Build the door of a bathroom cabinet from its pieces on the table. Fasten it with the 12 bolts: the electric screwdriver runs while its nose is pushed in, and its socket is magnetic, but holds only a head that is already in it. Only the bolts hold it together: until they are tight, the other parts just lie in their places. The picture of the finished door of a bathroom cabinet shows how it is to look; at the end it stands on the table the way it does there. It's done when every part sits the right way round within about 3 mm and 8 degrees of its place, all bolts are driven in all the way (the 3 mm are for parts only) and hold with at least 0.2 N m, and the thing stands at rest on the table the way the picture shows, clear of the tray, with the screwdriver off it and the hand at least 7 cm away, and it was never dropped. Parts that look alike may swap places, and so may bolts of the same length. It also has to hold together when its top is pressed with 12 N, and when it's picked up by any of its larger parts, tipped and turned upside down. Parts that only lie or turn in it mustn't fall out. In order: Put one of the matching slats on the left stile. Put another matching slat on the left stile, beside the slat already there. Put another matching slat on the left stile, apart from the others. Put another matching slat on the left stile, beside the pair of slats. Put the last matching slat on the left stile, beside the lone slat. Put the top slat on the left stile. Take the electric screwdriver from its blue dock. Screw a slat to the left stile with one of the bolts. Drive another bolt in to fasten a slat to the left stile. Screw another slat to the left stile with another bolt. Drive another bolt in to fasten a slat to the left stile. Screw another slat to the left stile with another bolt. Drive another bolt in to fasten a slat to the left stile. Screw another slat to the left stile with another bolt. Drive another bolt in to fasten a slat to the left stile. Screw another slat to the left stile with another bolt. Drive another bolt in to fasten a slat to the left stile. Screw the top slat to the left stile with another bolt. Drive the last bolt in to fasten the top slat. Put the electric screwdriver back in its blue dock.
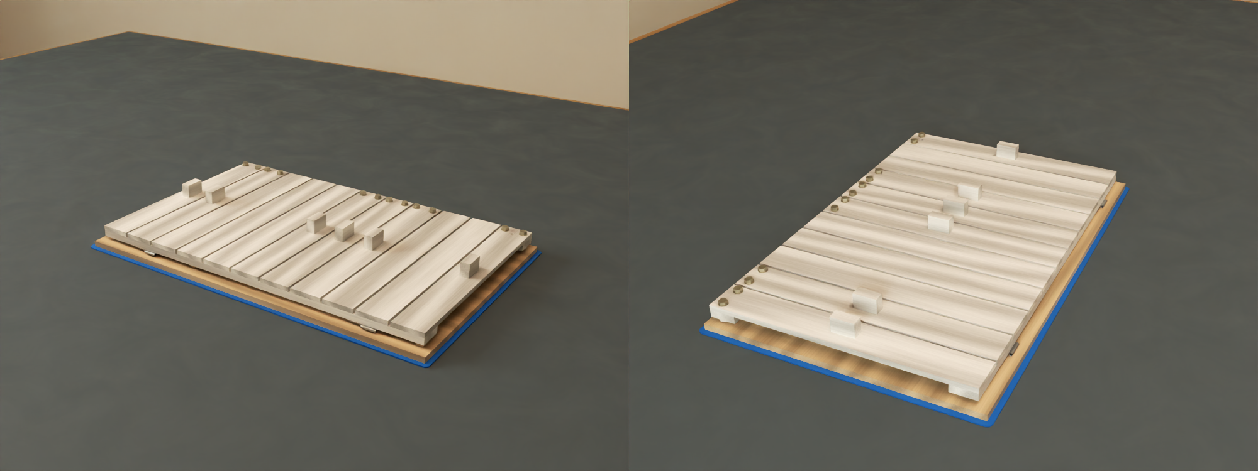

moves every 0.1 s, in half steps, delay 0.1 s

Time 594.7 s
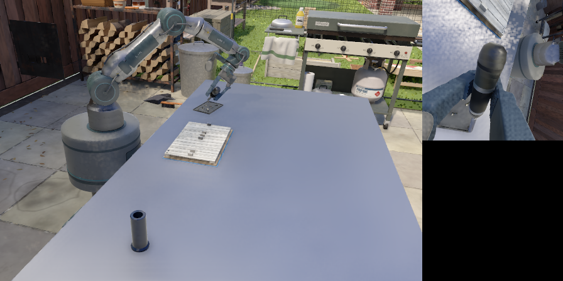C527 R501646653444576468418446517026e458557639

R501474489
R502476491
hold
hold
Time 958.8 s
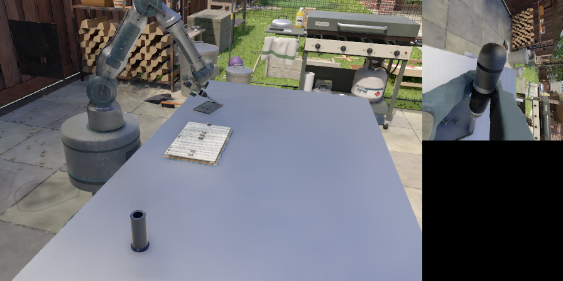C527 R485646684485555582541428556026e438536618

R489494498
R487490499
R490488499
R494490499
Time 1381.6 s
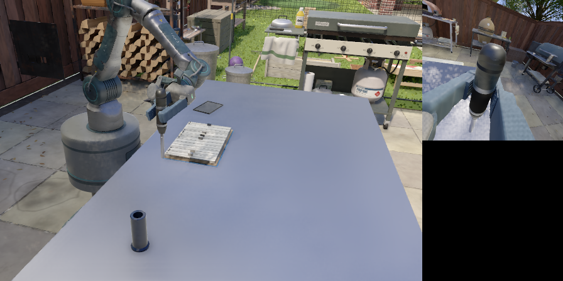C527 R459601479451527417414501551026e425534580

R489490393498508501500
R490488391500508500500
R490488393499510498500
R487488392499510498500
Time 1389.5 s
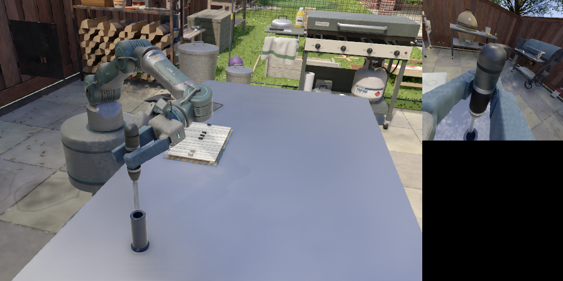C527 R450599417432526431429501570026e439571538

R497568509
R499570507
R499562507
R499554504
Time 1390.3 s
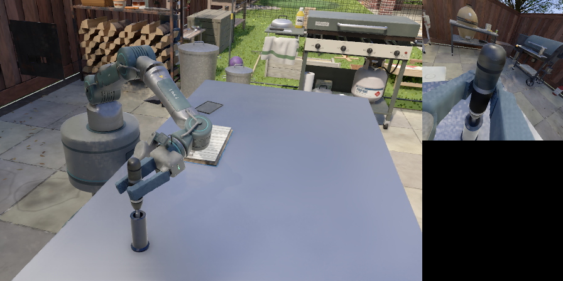C527 R450622418432527431429500570026e441576536

R497518503
R499516501
R497512503
R497508503
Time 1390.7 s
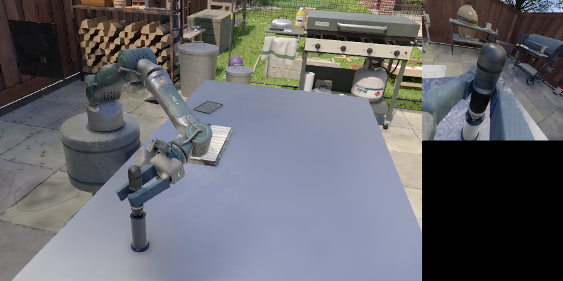C527 R450627418432527431429500570026e441577535

R499504504
R500502503
hold
hold
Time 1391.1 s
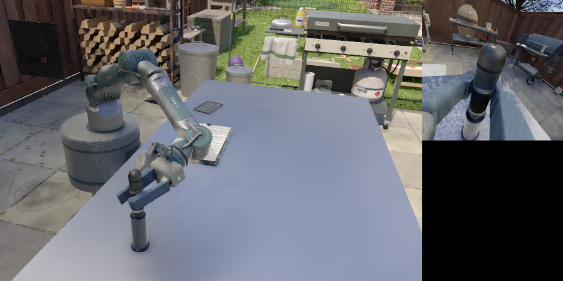C527 R450629418432527431429500570026e442578535

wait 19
R499496501499500501531
hold
hold
hold
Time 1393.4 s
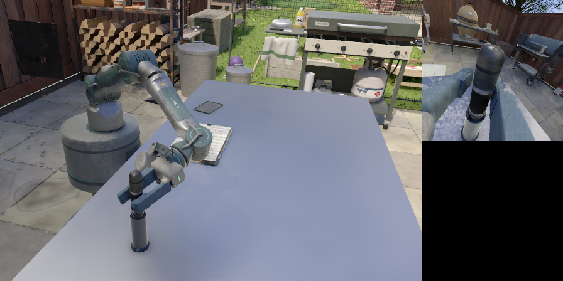C527 R450629418432526431429500570055e442578535

R497498503
R494498506
R493496510
R506492517
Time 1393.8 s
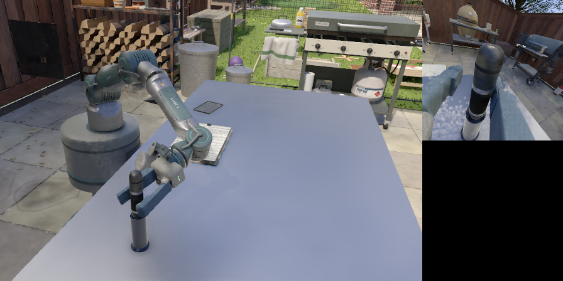C527 R450629418432526431429500570057e442578535

R521490527
R537488540
R545482548
R549478550
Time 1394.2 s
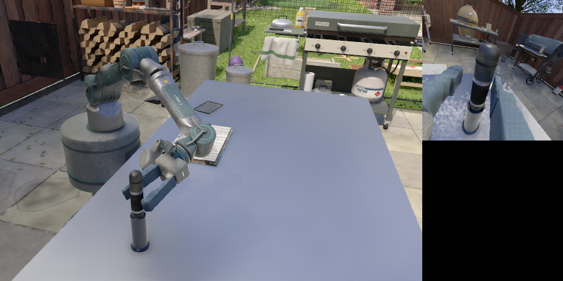C527 R454628423432526431429500570057e443576538

R547478547
R532480535
R518484524
R507492513
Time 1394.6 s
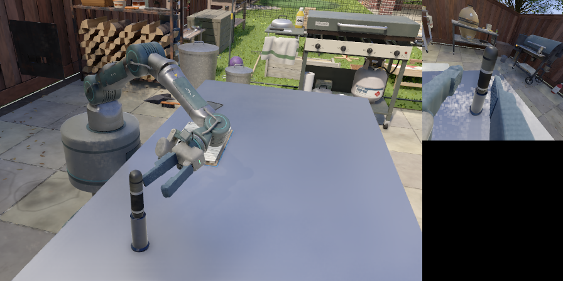C527 R463624432432526431429500570057e447574543

R501496507
hold
hold
hold
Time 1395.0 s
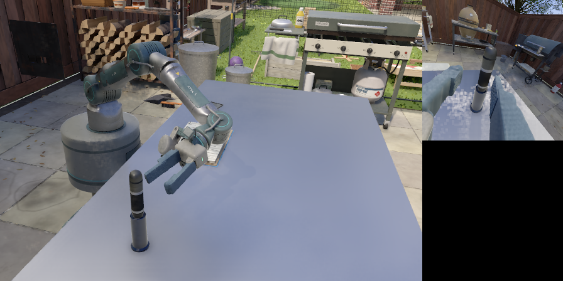C527 R464623433432526431429500570057e448573543

hold
hold
hold
hold
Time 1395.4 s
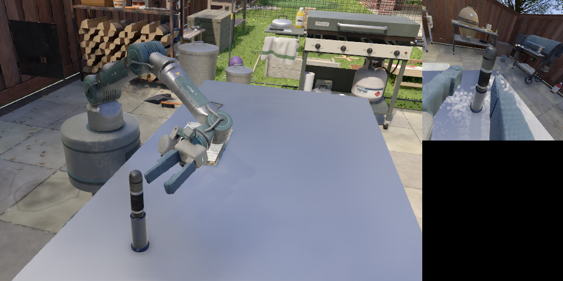C527 R464623433432526431429500570057e448573543

hold
hold
hold
hold
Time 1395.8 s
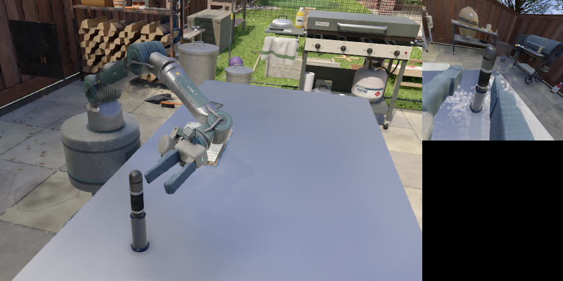C527 R464623433432526431429500570057e448573543

done
